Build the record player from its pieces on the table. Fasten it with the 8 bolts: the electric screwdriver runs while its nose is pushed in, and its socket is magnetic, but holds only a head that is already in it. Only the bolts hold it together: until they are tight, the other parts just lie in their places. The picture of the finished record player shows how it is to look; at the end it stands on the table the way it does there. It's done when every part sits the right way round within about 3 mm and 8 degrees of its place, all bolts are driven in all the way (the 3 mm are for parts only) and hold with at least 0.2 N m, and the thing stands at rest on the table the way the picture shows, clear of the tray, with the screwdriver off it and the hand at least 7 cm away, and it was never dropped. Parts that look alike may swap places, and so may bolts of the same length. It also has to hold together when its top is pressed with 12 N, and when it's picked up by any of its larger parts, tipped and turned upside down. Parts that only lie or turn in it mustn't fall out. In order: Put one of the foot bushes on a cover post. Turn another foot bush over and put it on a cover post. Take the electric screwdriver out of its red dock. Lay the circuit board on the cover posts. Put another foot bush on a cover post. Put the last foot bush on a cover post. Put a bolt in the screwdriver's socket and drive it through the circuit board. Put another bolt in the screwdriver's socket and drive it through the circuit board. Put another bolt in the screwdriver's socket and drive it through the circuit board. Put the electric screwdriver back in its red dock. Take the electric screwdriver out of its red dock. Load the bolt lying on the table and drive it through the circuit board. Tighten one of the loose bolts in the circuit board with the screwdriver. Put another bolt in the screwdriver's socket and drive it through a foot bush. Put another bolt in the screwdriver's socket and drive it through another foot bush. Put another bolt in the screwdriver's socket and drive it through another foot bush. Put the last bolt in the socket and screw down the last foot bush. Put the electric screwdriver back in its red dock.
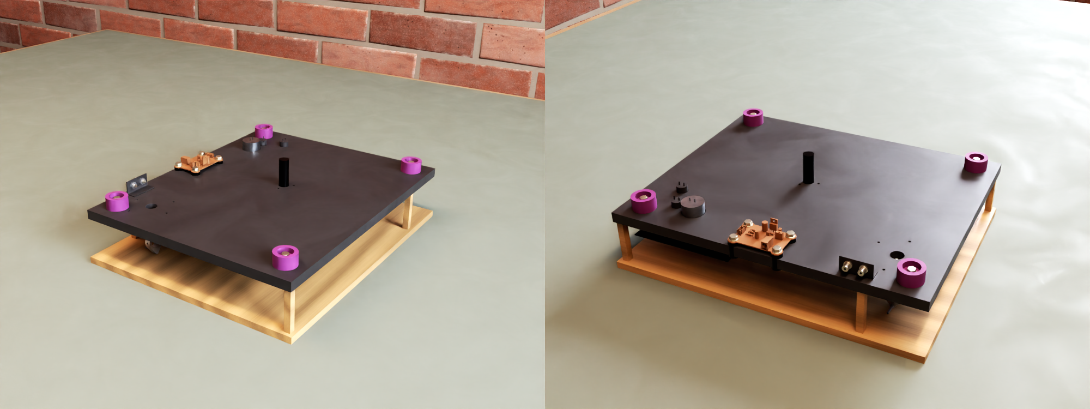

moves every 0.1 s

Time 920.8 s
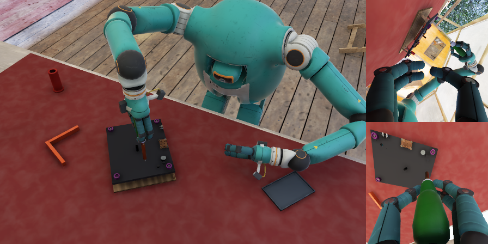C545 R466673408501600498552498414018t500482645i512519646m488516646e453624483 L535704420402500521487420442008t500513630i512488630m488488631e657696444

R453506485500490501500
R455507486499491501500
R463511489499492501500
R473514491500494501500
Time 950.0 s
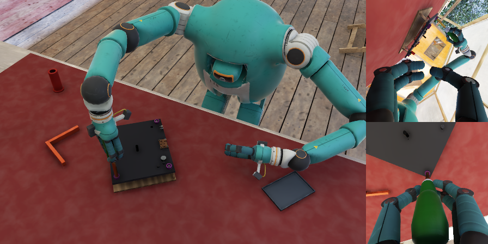C545 R446687402500600497563498422018t500482645i512519646m488516646e454636477 L535703420402500521487419442008t500513630i512488630m488488631e657696444

hold
hold
hold
hold
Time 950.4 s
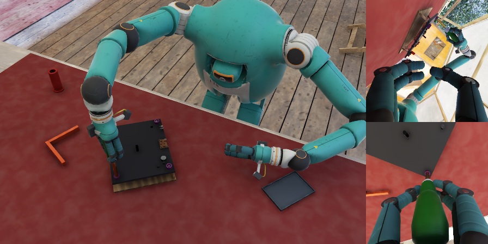C545 R446687402500600497563498422018t500482645i512519646m488516646e454636477 L535703420402500521487419442008t500513630i512488630m488488631e657696444

hold
R500506501
hold
hold
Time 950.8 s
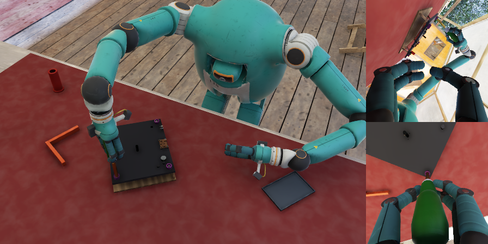C545 R446687402500600497563498422018t500482645i512519646m488516646e453636478 L535703420402500521487419442008t500513630i512488630m488488631e657696444

R499506500
hold
hold
hold
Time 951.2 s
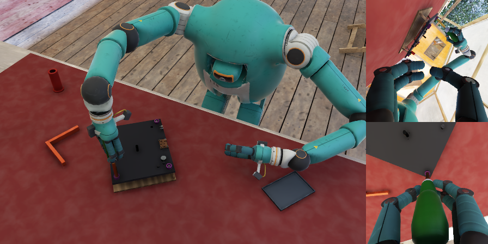C545 R446687402500600497563498422018t500482645i512519646m488516646e454636478 L535703420402500521487419442008t500513630i512488630m488488631e657696444

hold
hold
Rm500485494
hold
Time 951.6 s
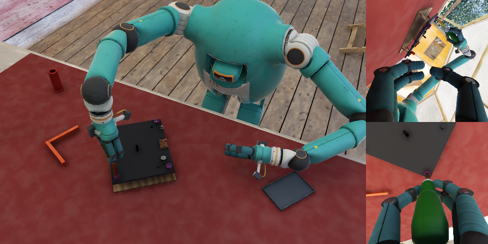C545 R446687402500600497563498423018t500482645i512519646m488516646e454636478 L535703420402500521487419442008t500513630i512488630m488488631e657696444

hold
hold
hold
hold
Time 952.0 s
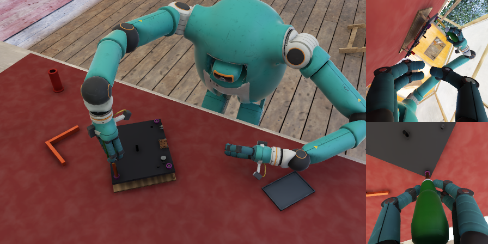C545 R446687402500600497563497422018t500482645i512519646m488516646e454636478 L535703420402500521487419442008t500513630i512488630m488488631e657696444

hold
R500504500
R500501500
R500499500501497500500
R500499500501491500500
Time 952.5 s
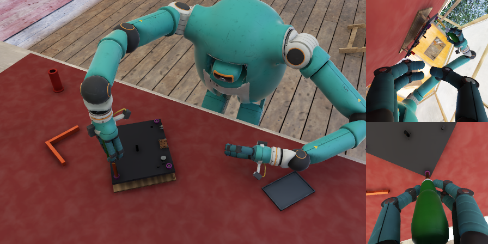C545 R446686402500600497566498425019t500482645i512519646m488516646e454636477 L535704420402500521487420442008t500513630i512488630m488488631e657696444

R500499500500491500500
R500499500500498500500
R499497500500503500500
R500493500
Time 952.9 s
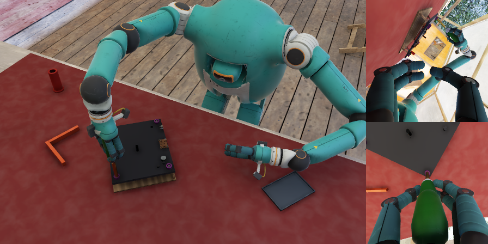C545 R446686401500600497568498427019t500482645i512520646m488516646e455636477 L535704420402500521487420442008t500513630i512488630m488488631e657696444

R501491500500501500500
hold
hold
hold
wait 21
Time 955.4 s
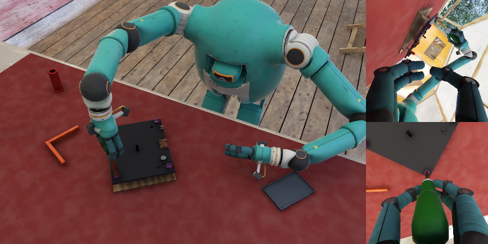C545 R446684401500600497568498426019t500482645i512520646m488516646e455635477 L535704420402500521487420442008t500513630i512488630m488488631e657696444

hold
hold
hold
hold
hold
hold
hold
Ri500479491
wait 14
R500498501
R500496501
R498492503
R493487509
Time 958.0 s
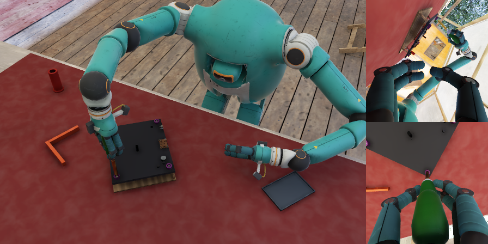C545 R446683402500600497568498426019t500482645i512520646m488516646e455634477 L535704420402500521487420442008t500513630i512488630m488488631e657696444

R486485519
R479488532
R474492541e459489541
R472496544
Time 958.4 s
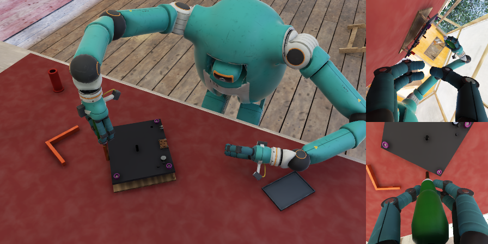C545 R437678415500600497568498426019t500482645i512519646m488516646e441630491 L535704420402500521487420442008t500513630i512488630m488488631e657696444

R472497544
R471495543
R471496543e478495541
R472496543
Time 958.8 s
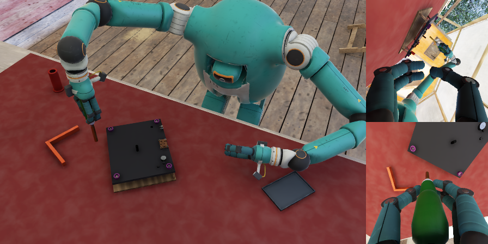C545 R424677434500600497568498426019t500482645i512519646m488516646e428628510 L535703420402500521487420442008t500513630i512488630m488488631e657696444

R473496543501500500500
R473497542
R472497542
R472496542e492499538
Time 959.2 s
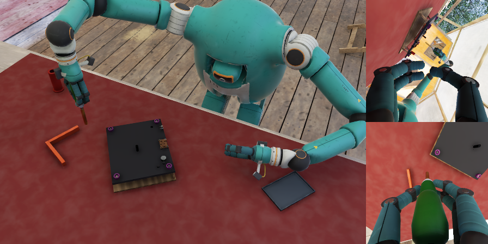C545 R412676453500600497568498426019t500482645i512519646m488516646e422628528 L535704420402500521487420442008t500513630i512488630m488488631e657696444

R472496543
R472496543
R471497543
R471495543
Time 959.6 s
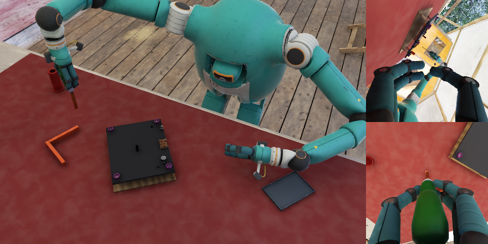C545 R400674472500600498568498426019t500482645i512519646m488516646e420629545 L535704420402500521487420442008t500513630i512488630m488488631e657696444

R471496543
R471497542
R471497542501500500500
R472496543
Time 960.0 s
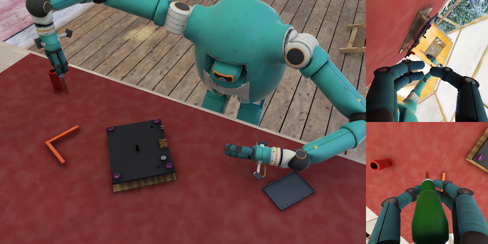C545 R387673491500600498568498426019t500482645i512519646m488516646e420630557 L535704420402500521487420442008t500513630i512488630m488488631e657696444

R472497544
R472497545
R471496545
R471495544
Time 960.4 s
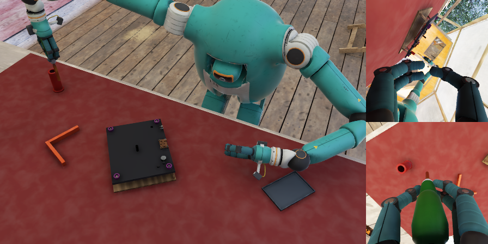C545 R374672511501600498568498426019t500482645i512519646m488516646e422631567 L535704420402500521487420442008t500513630i512488630m488488631e657696444

R472498542
R475507539
R481519532
R492533518
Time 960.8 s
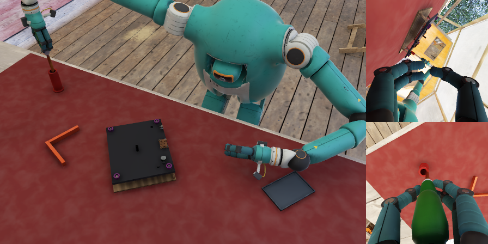C545 R363676528501600498568498426019t500482645i512519646m488516646e424632571 L535704420402500521487420442008t500513630i512488630m488488631e657696444

R499540506e502506511
R501537500
R500530498
R499522501
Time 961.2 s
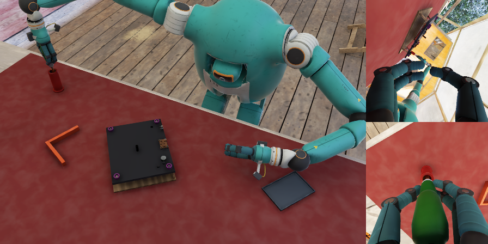C545 R363692530501600498568498426019t500482645i512519646m488516646e424634573 L535704420402500521487420442008t500513630i512488630m488488631e656695444

R499512500
R500505500
hold
hold
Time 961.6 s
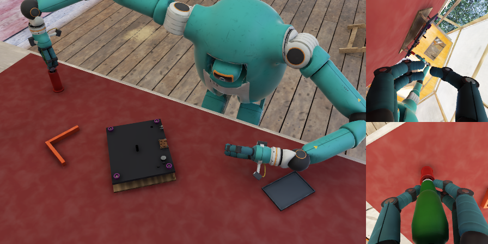C545 R363696530500600498568498426019t500482645i512519646m488516646e424634573 L535704420402500521487420442008t500513630i512488630m488488631e656695444

Rm500486495
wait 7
R500500499
R499500499
R499501499
R500502499
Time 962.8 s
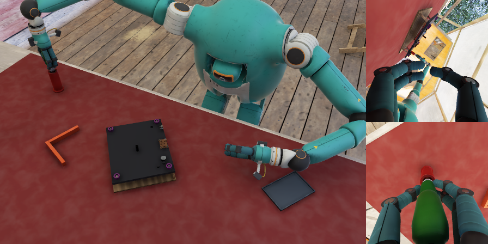C545 R362696530500600498568498426019t500482645i512519646m488516646e424634573 L535704420402500521487420442008t500513630i512488630m488488631e656695444

R500503500
R500504500
Rm500485494
hold
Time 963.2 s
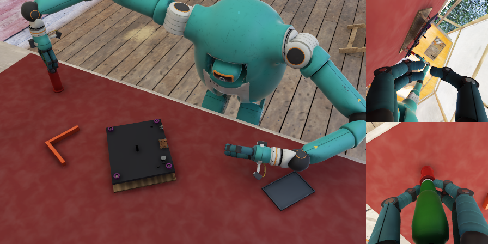C545 R362698530500600498568498426019t500482645i512519646m488516646e424634573 L535704420402500521487420442008t500513630i512488630m488488631e656695444

hold
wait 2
R500501500
R500503500
R500504499t500512496i500489497m500492498
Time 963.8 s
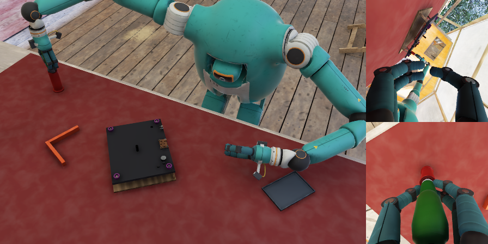C545 R362699530500600498568498426019t500482645i512519646m488516646e424634573 L535704420402500521487420442008t500513630i512488630m488488631e656695444

R500502499t500499500i500499500m500499500
Rt500499500i500501500m500502500
Rt500498500i500503500m500503500
Rt500497500i500504500m500504500
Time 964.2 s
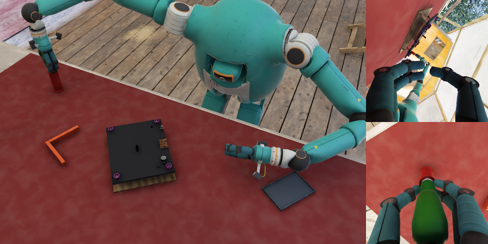C545 R362699529500600498568498426023t500479645i512522646m488518646e424634572 L535704420402500521487420442008t500513630i512488630m488488631e656695444

R500500500t500492500i500508500m500510500
Rt500484500i500516500m500517500
Rt500485500m500517500
Ri500509500
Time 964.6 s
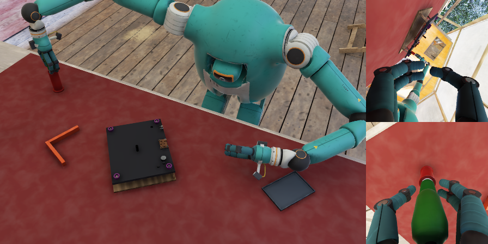C545 R362699529500600498568498426051t500466646i512535647m488532647e424634572 L535704420402500521487420442008t500513630i512488630m488488631e656695444

Rt500495500
hold
hold
R500495500
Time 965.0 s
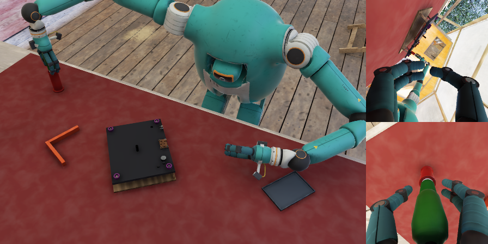C545 R362699529500600498568498426059t500461646i512538647m488538647e424634572 L535704420402500521487420442008t500513630i512488630m488488631e656695444

R499486500
R499475500
R500465501
R500460501
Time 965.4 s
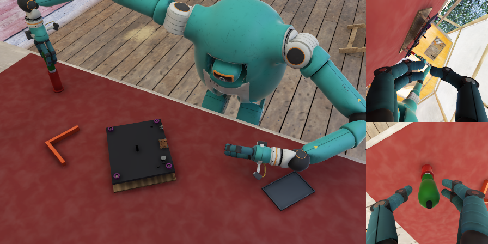C545 R362686530500600498568498426060t500461646i512538647m488538647e424633573 L535704420402500521487420442008t500513630i512488630m488488631e656695444

R500460500
R500465499
R500473499
R500483499
